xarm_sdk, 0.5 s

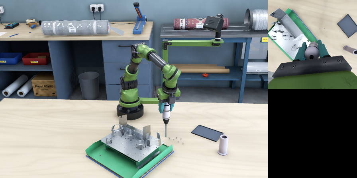R 360 226 241, -30 -13 -95, -42 91 0, 38. Camera 1553 246 907, -90 -13 -42, -12 99 -4
arm.set_servo_cartesian([360.3, 226.3, 240.5, 179.7, -18.9, -155.2])
arm.set_gripper_position(343)

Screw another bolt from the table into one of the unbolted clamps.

arm.set_servo_cartesian([402.8, 182.5, 257.5, 179.9, -18.7, -155.4])
arm.set_gripper_position(256)
